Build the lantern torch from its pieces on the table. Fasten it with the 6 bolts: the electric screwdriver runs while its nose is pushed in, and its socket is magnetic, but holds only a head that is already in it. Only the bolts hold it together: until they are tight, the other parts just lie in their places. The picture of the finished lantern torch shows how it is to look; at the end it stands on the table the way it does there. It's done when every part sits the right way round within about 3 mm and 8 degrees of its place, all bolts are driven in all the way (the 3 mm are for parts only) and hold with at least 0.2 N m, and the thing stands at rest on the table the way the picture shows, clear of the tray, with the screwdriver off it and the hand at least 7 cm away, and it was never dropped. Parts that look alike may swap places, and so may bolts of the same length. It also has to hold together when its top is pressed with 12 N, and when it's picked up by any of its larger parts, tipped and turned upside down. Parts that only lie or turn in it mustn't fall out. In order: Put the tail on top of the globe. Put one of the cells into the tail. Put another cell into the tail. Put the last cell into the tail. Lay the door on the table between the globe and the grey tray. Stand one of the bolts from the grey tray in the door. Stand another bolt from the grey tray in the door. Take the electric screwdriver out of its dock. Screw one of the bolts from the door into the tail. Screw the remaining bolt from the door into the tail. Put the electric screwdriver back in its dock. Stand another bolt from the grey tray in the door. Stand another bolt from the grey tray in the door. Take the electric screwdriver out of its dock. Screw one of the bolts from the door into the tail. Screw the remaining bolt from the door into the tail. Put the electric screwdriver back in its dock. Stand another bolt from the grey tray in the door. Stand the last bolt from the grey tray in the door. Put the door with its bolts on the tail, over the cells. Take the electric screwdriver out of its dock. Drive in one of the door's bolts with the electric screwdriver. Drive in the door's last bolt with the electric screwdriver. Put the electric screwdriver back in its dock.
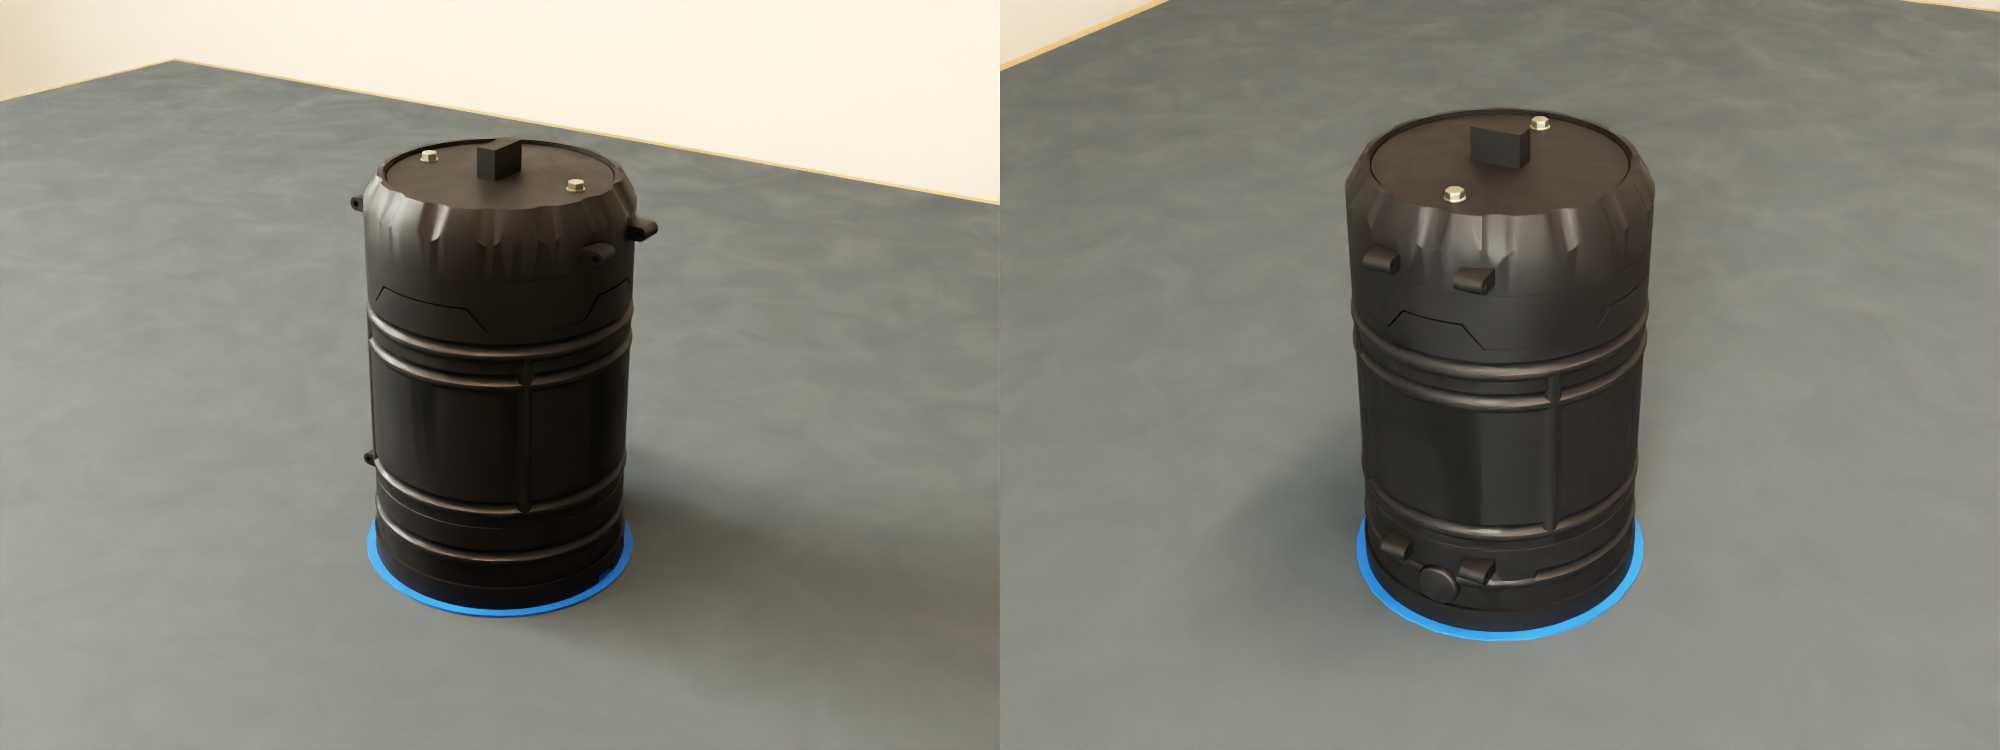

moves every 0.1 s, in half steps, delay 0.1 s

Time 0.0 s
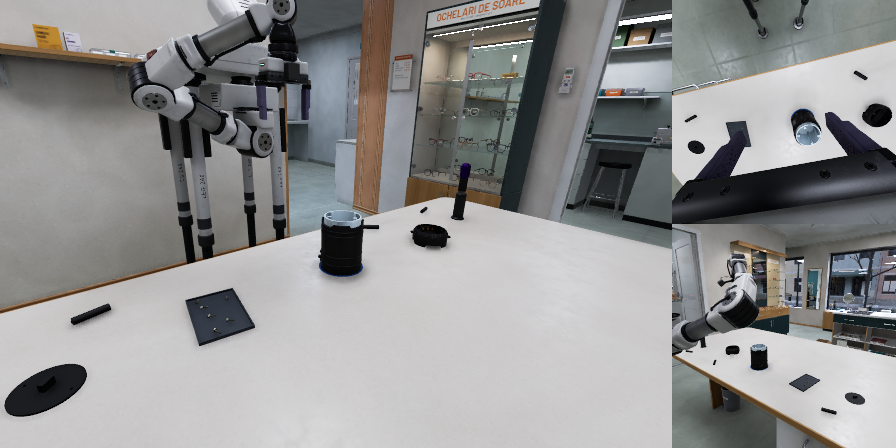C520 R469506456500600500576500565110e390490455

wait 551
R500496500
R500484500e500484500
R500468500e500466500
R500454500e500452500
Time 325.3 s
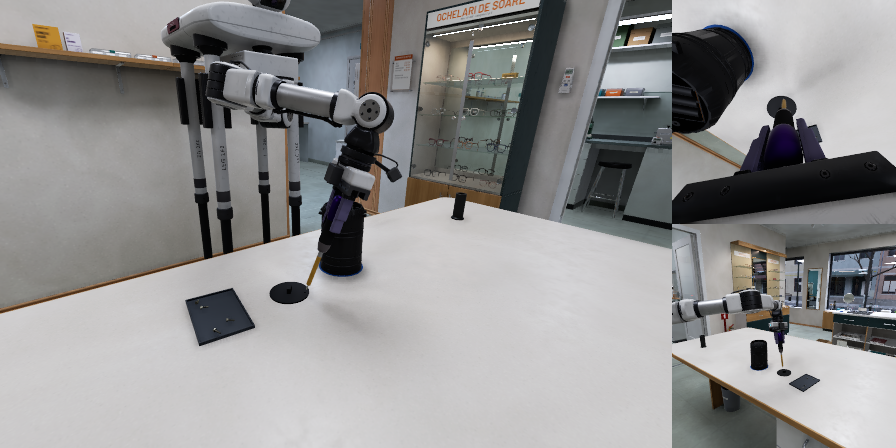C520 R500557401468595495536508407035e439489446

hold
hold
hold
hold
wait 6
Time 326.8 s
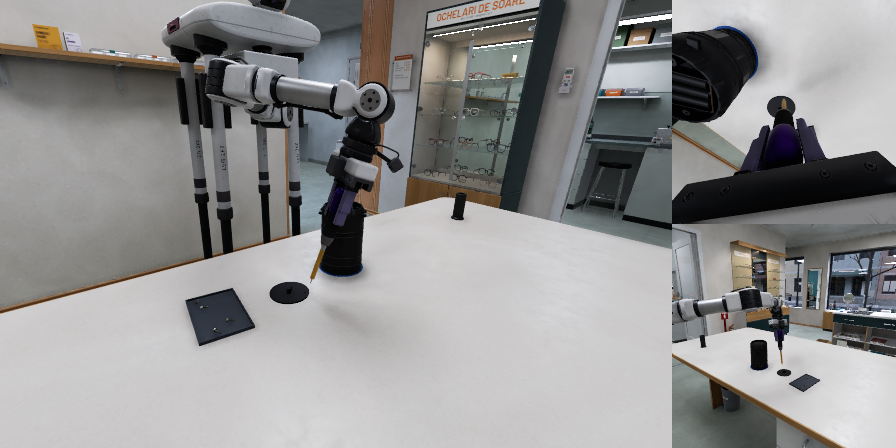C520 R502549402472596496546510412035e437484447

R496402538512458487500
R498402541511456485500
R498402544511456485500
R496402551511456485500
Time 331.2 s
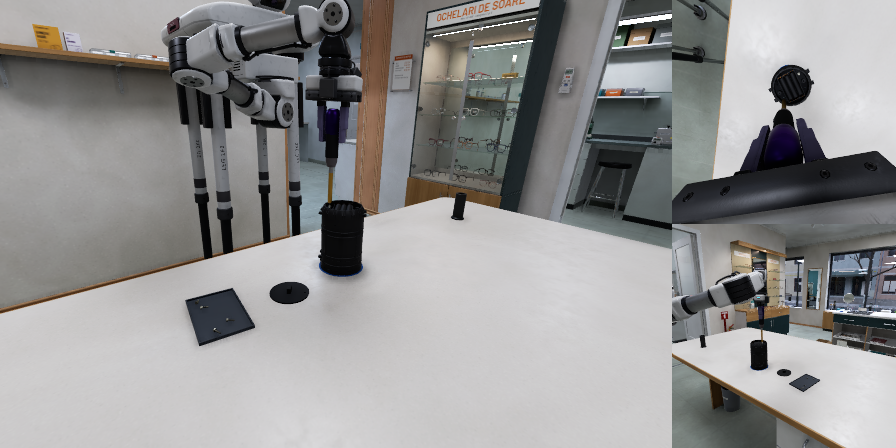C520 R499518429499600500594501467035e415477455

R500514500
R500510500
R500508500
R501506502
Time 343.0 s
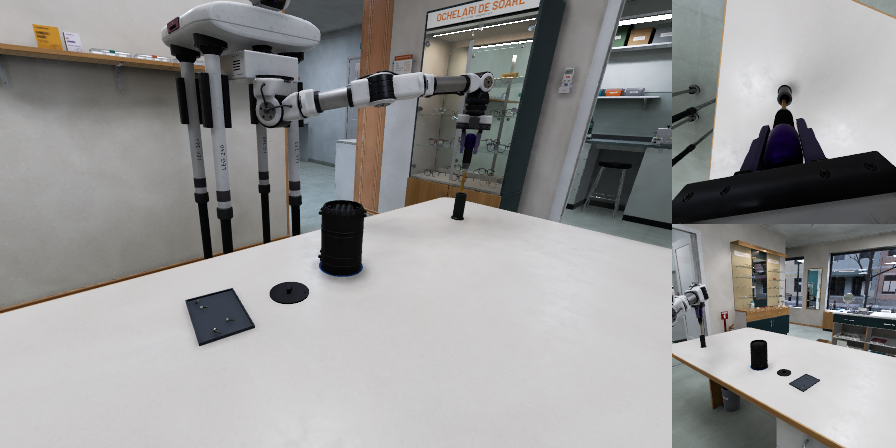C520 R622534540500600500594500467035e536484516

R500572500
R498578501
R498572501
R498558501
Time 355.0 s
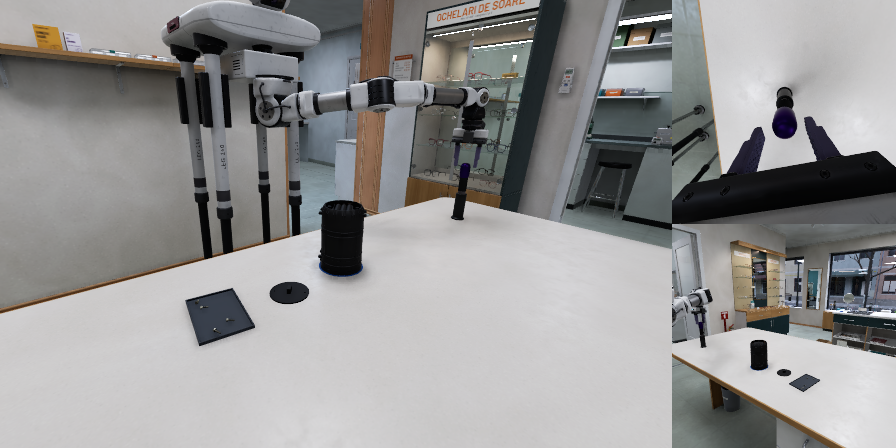C520 R621542539501600500583500445056e535488511

R427478433501550502500
R416494427501548502500e434464388
R411500426501548502500
R410502425501548502500
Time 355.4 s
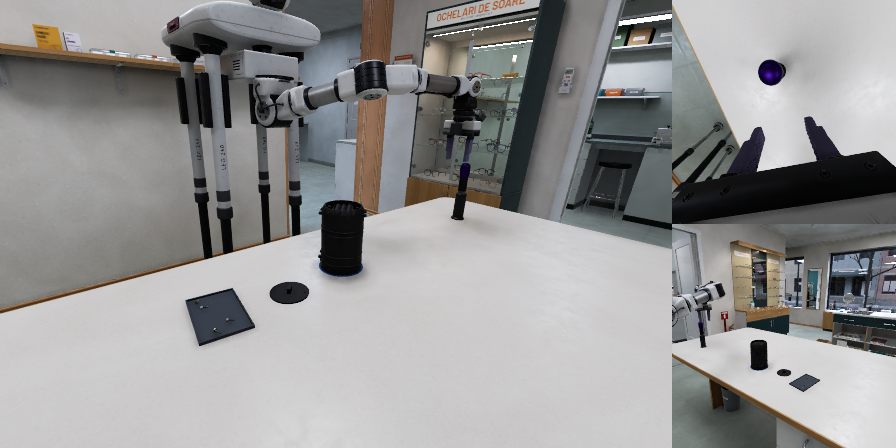C520 R606538526501600500560500420056e525479491

R410500425501548502500
R410498422500546503500
R410500422500546503500e412488425
R408502420501548502500e408502426
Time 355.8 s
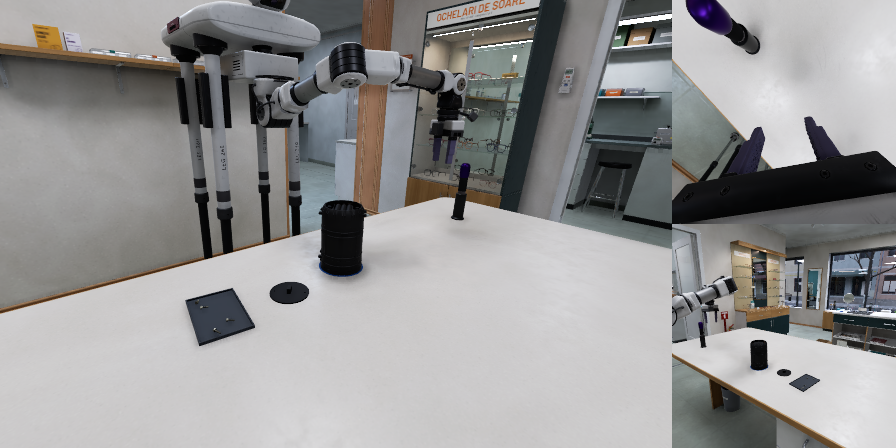C520 R588537511500600500530500405056e509473473

R410504422501548502500
R408502423501548502500e403506438
R410502425500546500500e401514442
R410502425500546500500
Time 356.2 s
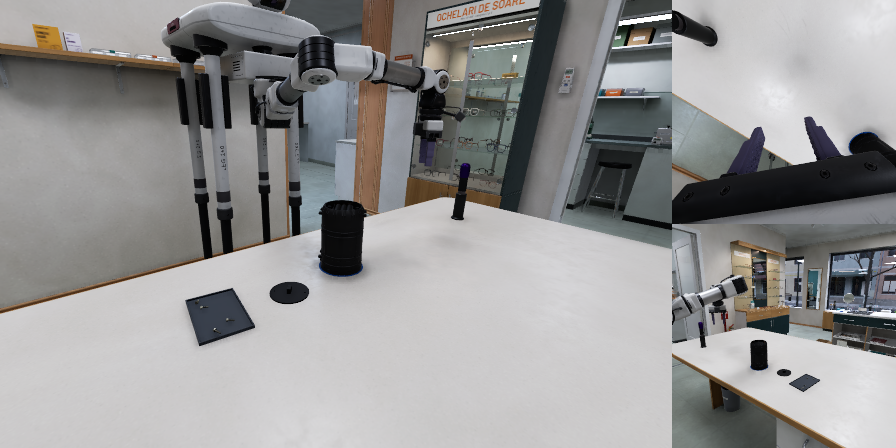C520 R568538493501600501492501400056e484474456

R410502425500546503500
R410500425500548503500
R411500426501548502500
R414498426500548500500e397514480
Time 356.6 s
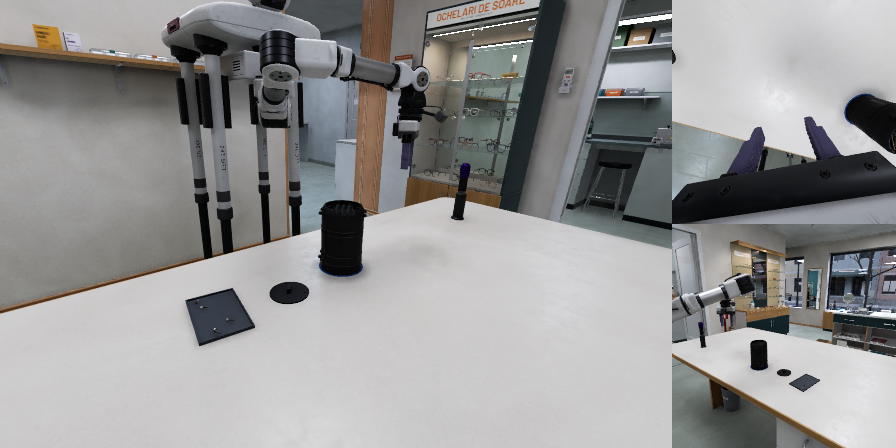C520 R552538480500600500464500407056e468472452

R412498425500546500500e398530482
R411500423501546502500
R410502422501546502500
R410502422498548501500
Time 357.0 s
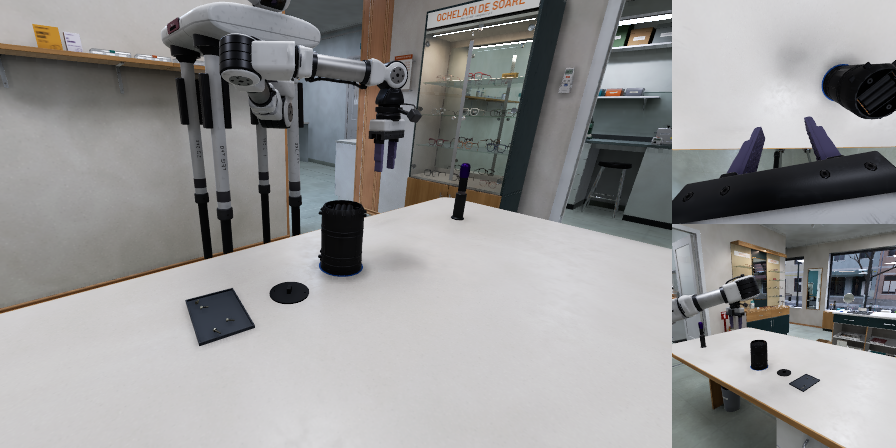C520 R534537464501600501435501424056e446475449

R413502422498548501500
R413502422500546500500
R414504421501546502500
R413508419501548502500
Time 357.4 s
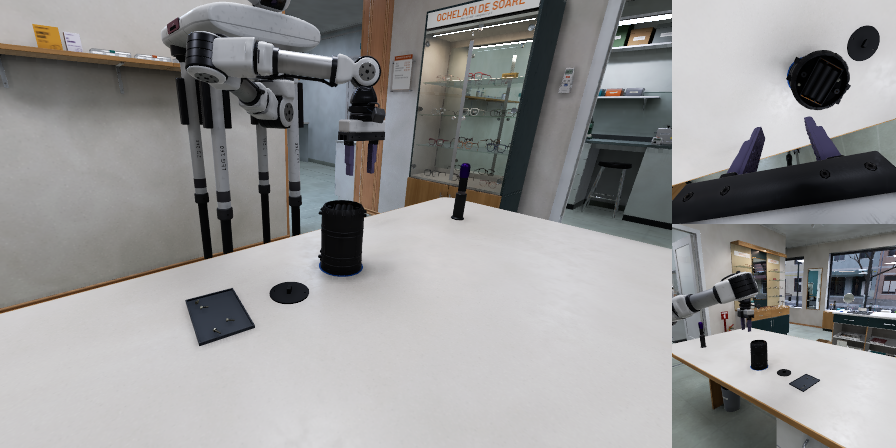C520 R513538446501600501412501453056e423474453

R413512422500548503500e431508524
R411516426498548501500
R411520429498548501500
R412524428500550500500
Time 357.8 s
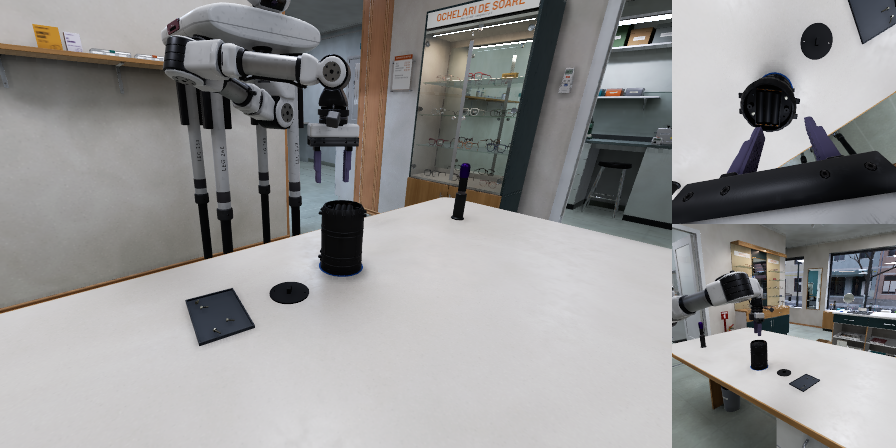C520 R495541431500600500401500485056e409476458

R415530428500548500500
R415538428500548500500
R418544431498548501500
R417550434498548501460
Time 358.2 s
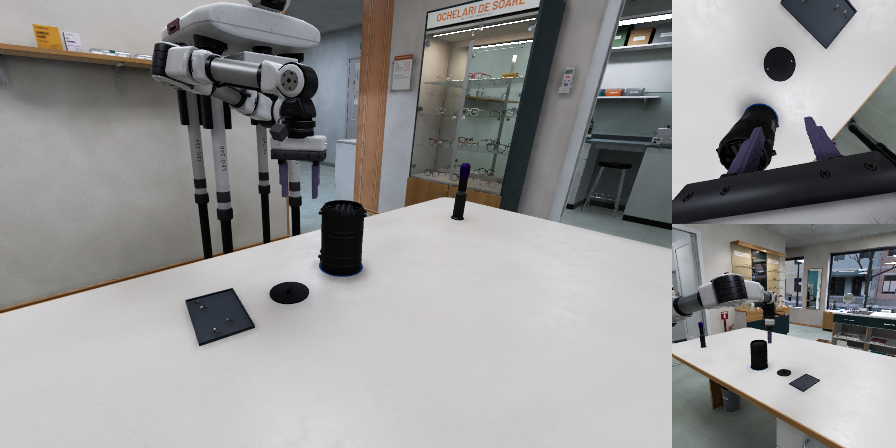C520 R480547418501600501401501516056e402478462

R420556437500548500460
R420560437500548500460
R424562436498546501500
R426560434498546501465
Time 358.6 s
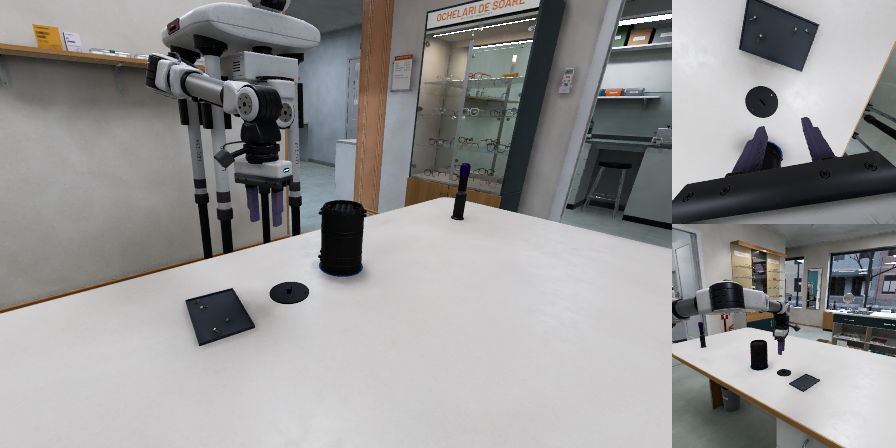C520 R462560403501600501414500551034e396485464

R426560437498546501500
R426558437500546500500
R424558436500546500500
R429558435498546501500
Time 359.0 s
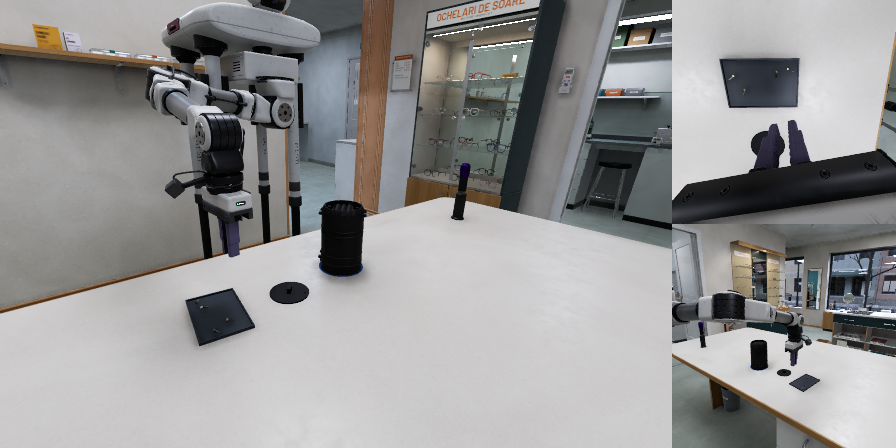C520 R448571392501600501432500574013e396490463

R438564445498540501500
R454568458498530501500
R474562475497516500500
R491550489497506500500
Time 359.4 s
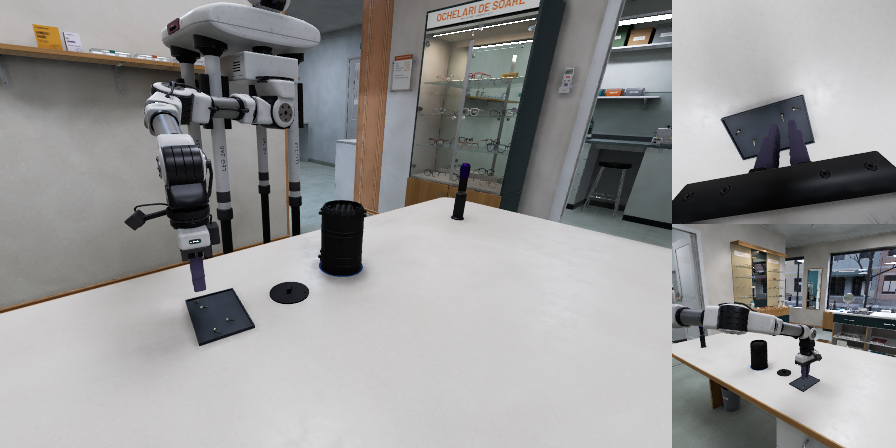C520 R437584381501600501453500588013e398499460

R500528500
hold
R500500500
hold
hold
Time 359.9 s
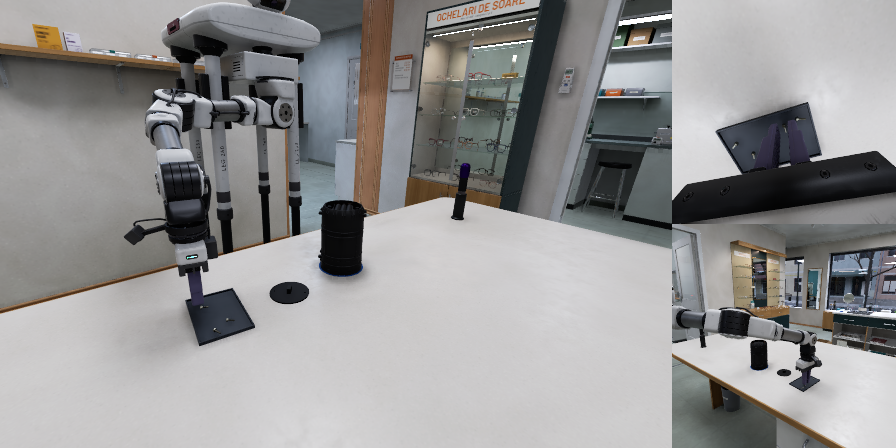C520 R436589381501600500454501589013e399503460

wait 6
R500502500
R500508497500506500500
R500514494500508500500
R502516496
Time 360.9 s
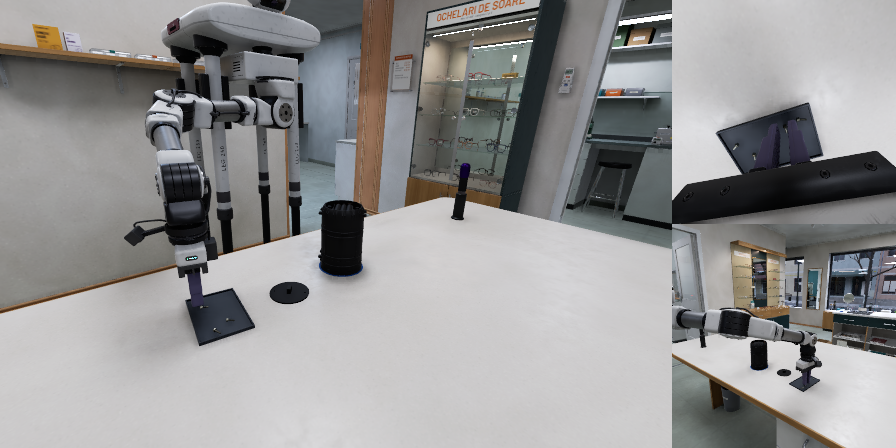C520 R436590381501600500456501590013e399504459

R500516497500502500500
R499514498
R500512500
R500508500
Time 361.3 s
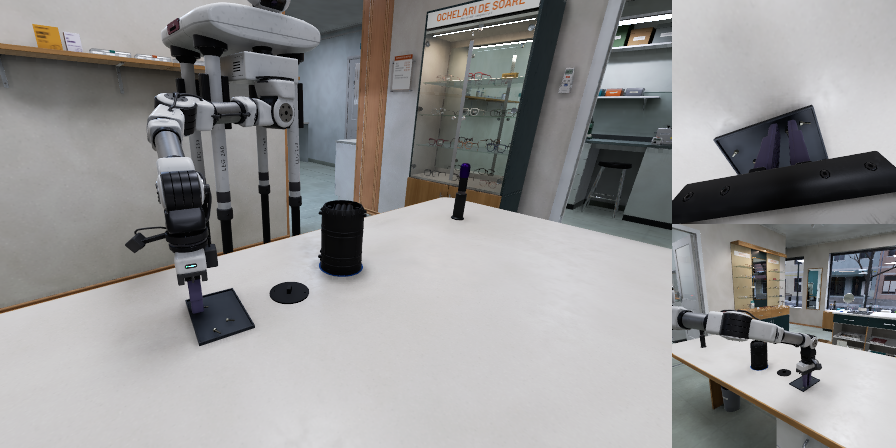C520 R436593380501600500458501591013e400506459

R500506500
hold
hold
R500500500500500500497
hold
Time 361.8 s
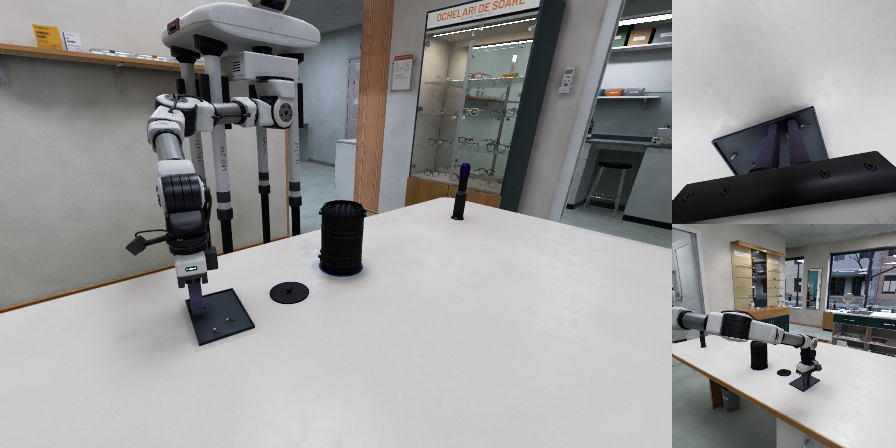C520 R436594380501600500458501591013e400506459

hold
R500500500500500500497
hold
hold
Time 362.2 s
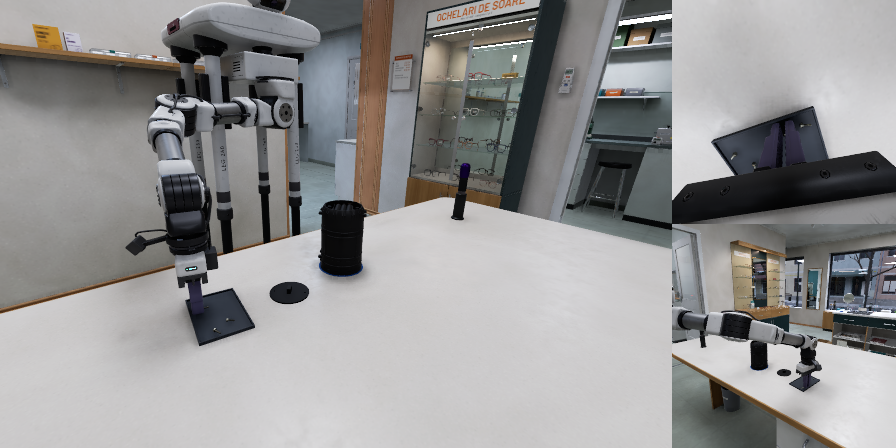C520 R436594380501600500458501591006e400506459

hold
R500500500500500500497
hold
hold
R500500500500500500506
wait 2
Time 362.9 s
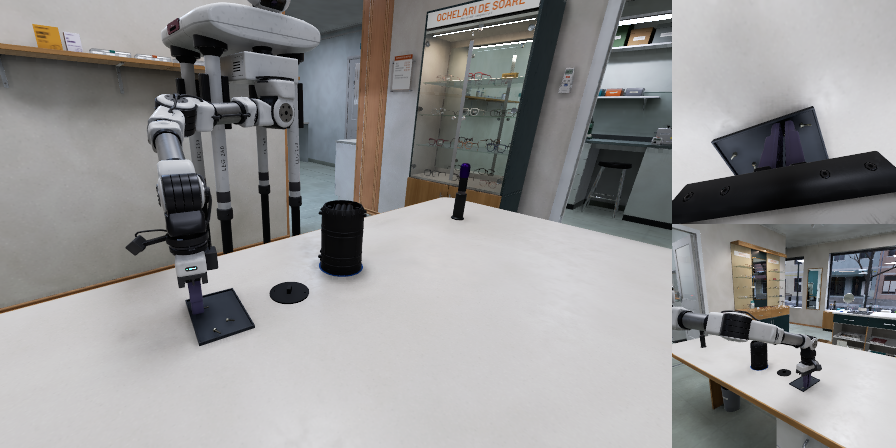C520 R436594380501600500458501591006e400506459

hold
hold
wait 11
R503486500495490497500
R506470500488476492500
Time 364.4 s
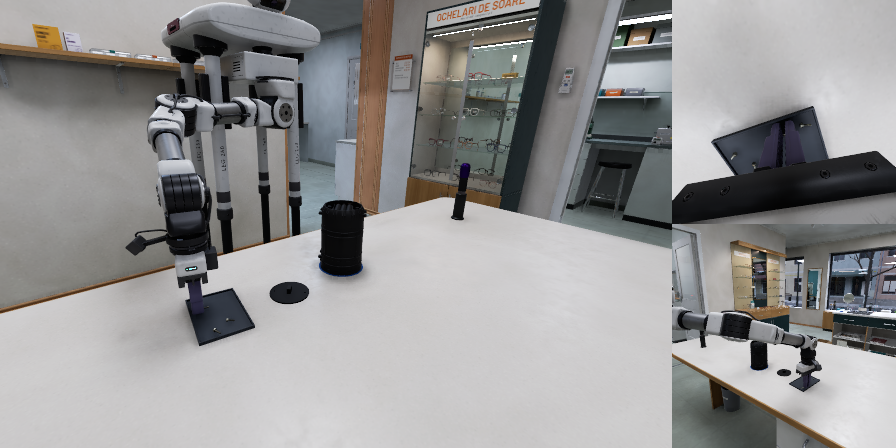C520 R436594380501600499457501590006e400506459

R515450503478458487500e449486536
R531440508470444483500
R550438515464436483500
R562440523460436484500
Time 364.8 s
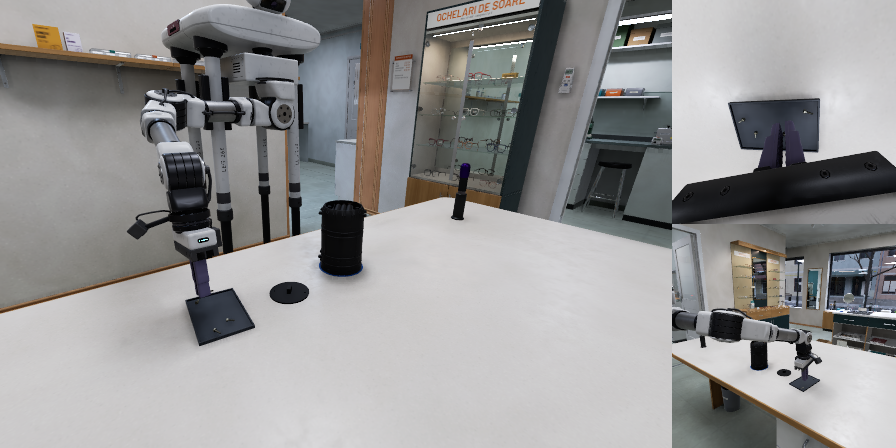C520 R441584381512598485432520571006e391503465

R569446525457436489500
R570448524452438493500
R572460526449440496500
R570472527446442499500
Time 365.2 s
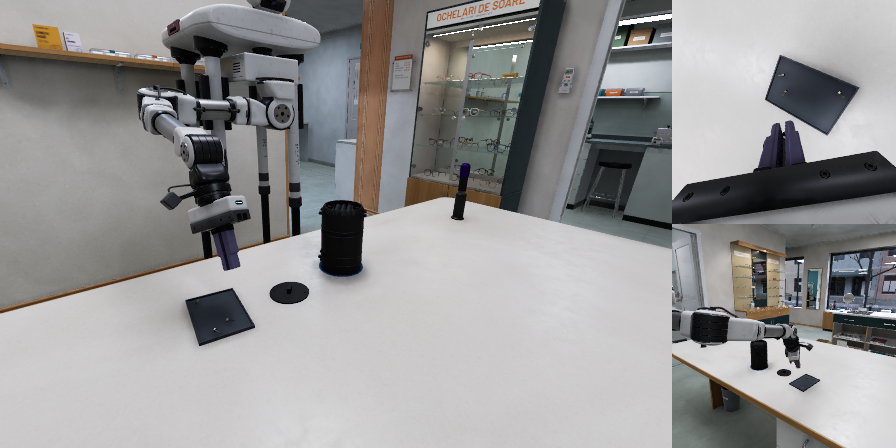C520 R455573386530588464412540525006e382501475

R569488528444444503500
R567502529443446504500
R567518532441450508500
R568530531438454511500
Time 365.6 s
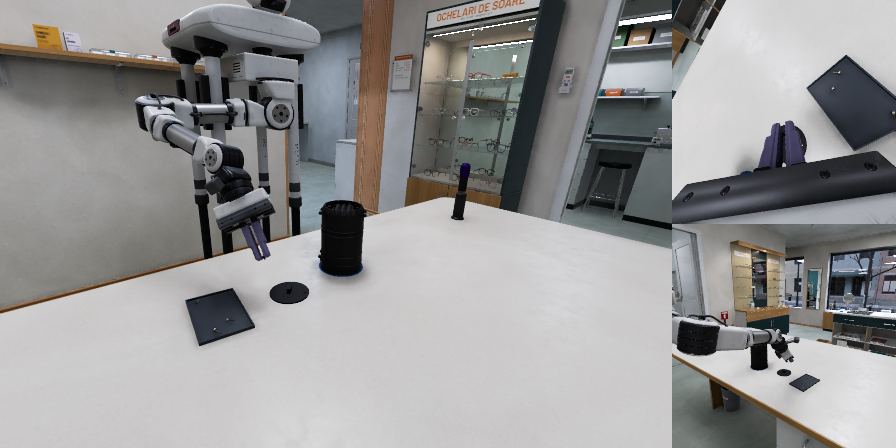C520 R470571393547569445412535468006e376509483

R570538533435460513500
R570542533435464513500e514656554
R557548520449474512500e530654556
R541556505465484509500e540632547
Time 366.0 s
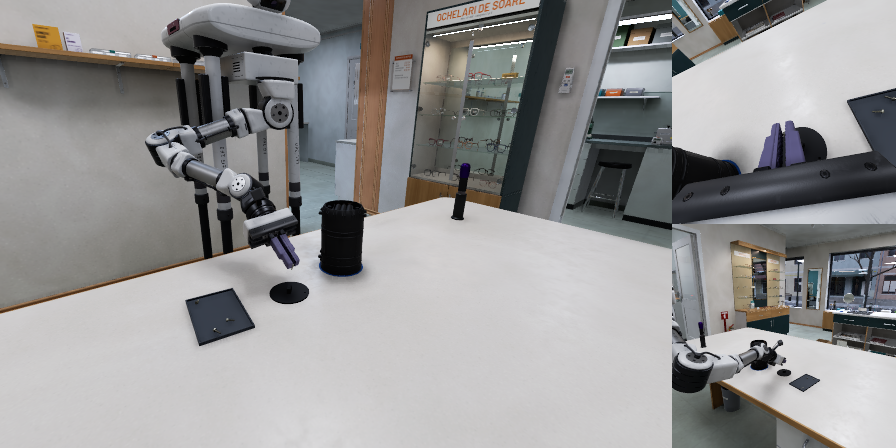C520 R483578399557549434421510439006e376530489

R523560493483492504500e539598533
R513550491e532566522
R505528493
R502510499
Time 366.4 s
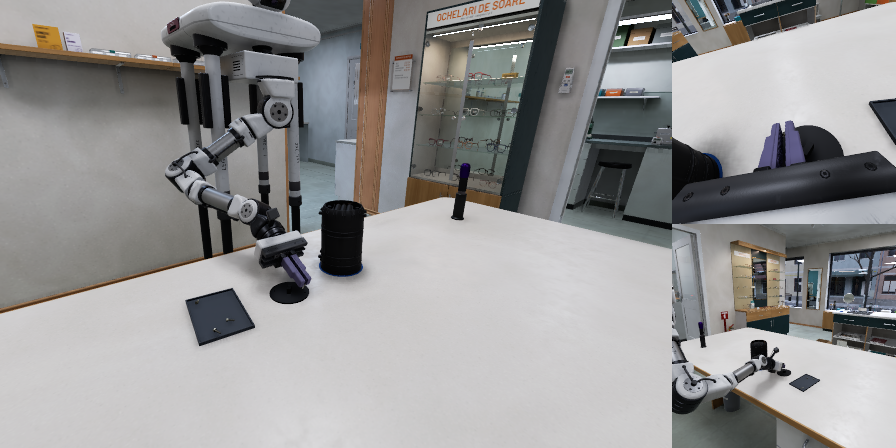C520 R488589398559543432425501434006e384551496

hold
hold
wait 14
R500502500
R502502499e505510506
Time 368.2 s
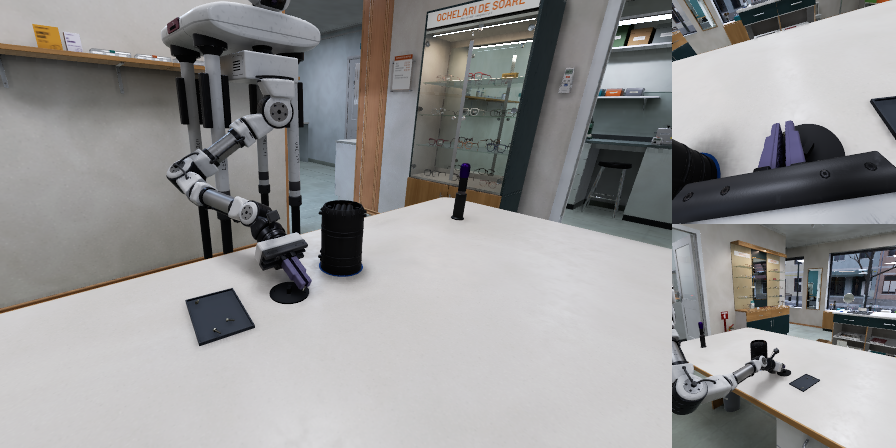C520 R488589398559544432424501435006e385552496

R503504500
R503504500e509518508
R502504499
Re508516506
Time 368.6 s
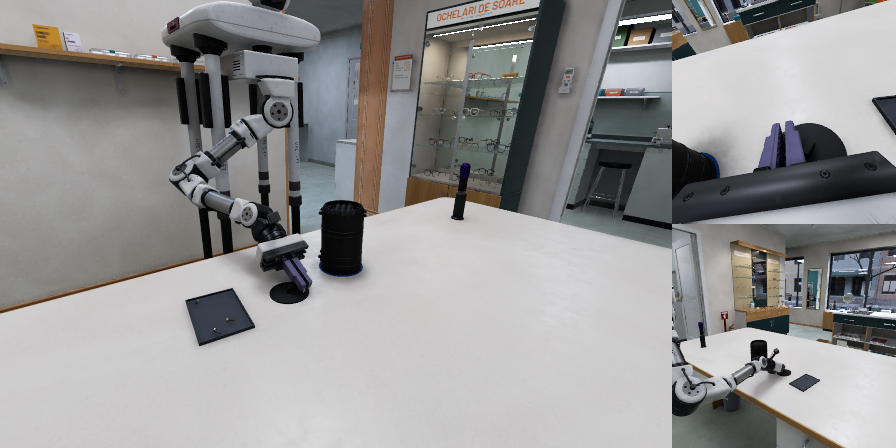C520 R488590398559544432424500435006e386555498

R502502496
R503502497e511518507
R503502497
Re511516509
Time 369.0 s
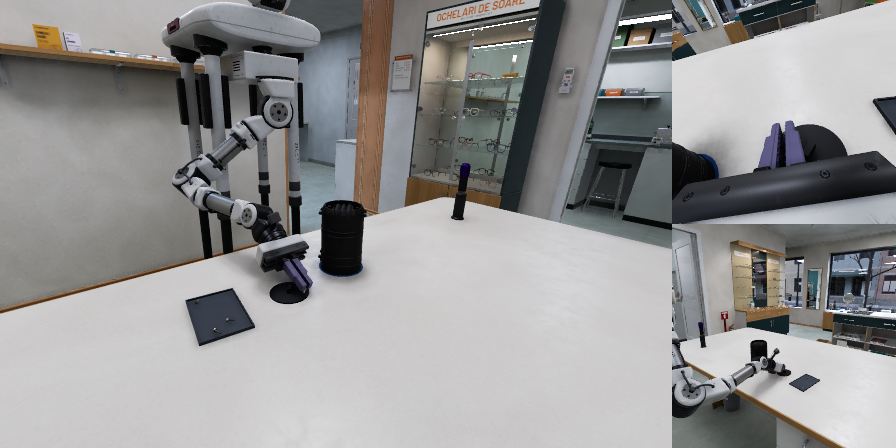C520 R488590397559544432424500435006e387557499

R500502497
R502500496e512516508
hold
R500502500
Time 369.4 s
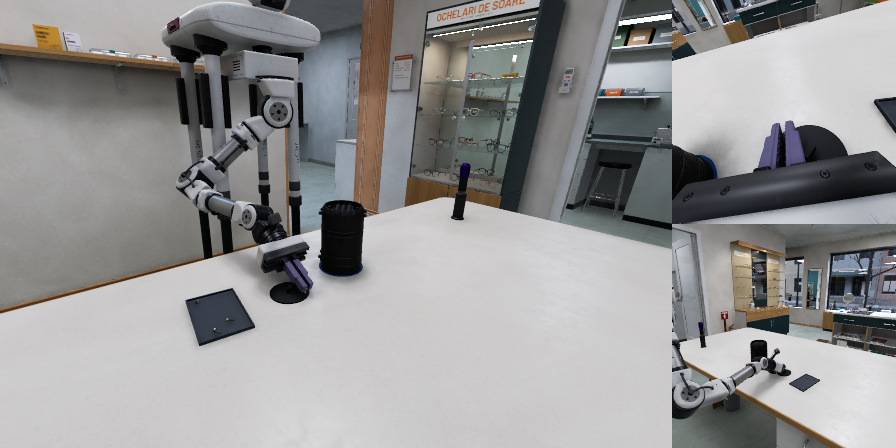C520 R489590397559543432424501435006e389560500

hold
R498502501
hold
hold
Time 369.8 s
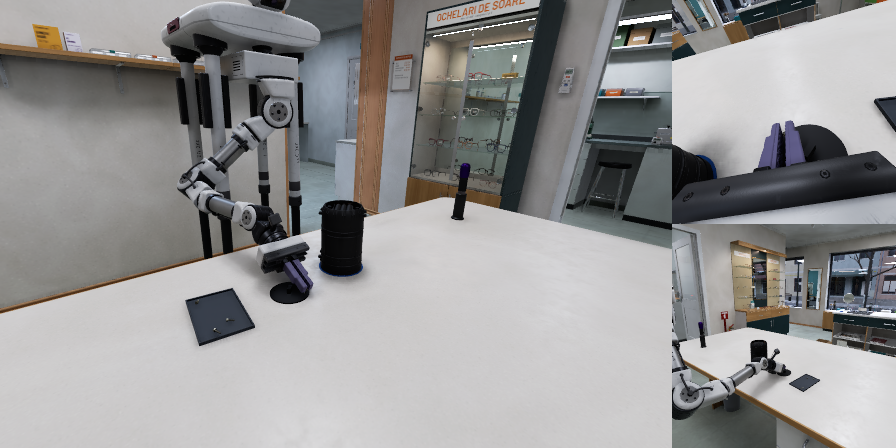C520 R489590397559543432424500435006e389561501

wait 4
R500500500500500500514
R500500500500500500508
hold
hold
hold
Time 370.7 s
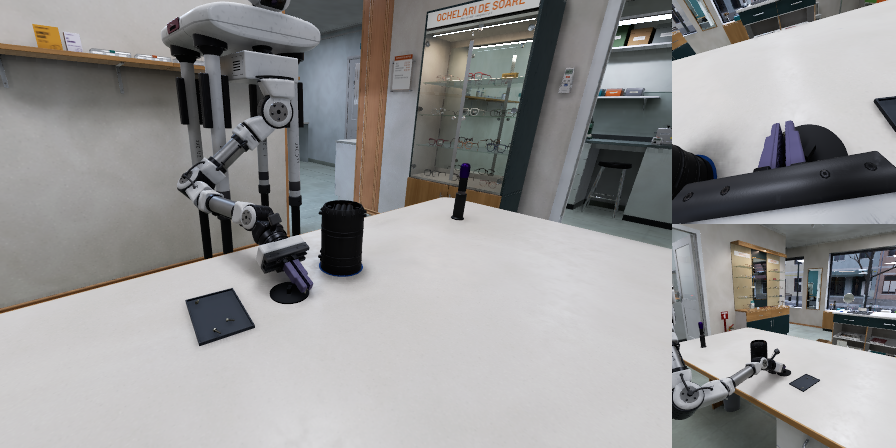C520 R489590397559544432424500435016e389561501

hold
hold
hold
hold
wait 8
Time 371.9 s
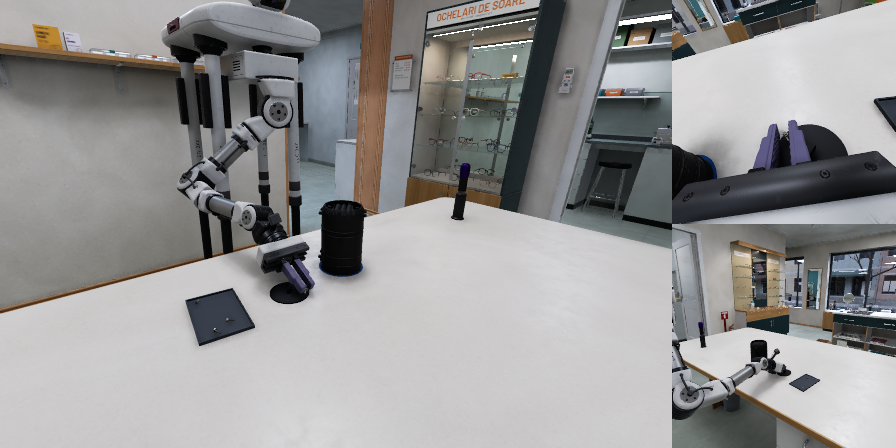C520 R489590397559544432424500435014e389561501

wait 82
R498498501501500502500
R494486505508502503500
R486470512518506506500
R475452514535510510500
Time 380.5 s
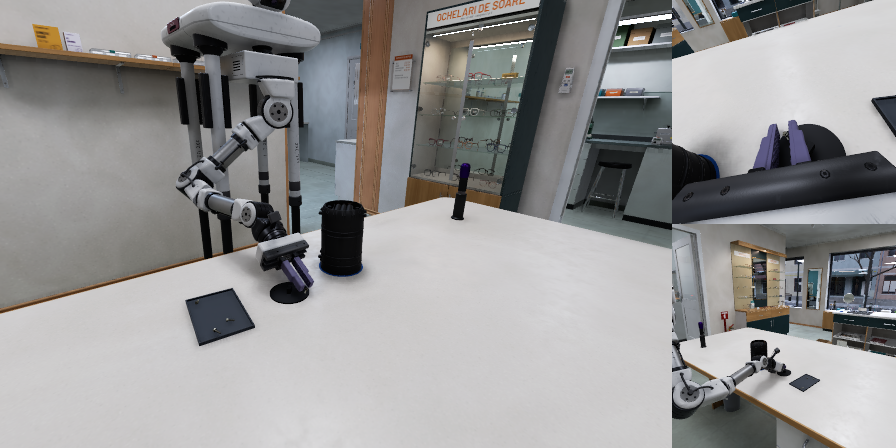C520 R488589398558547433424502435014e389560500

R459446511547512515503
R436462496552516518500
R412486480552518521500
R399498471552520521500
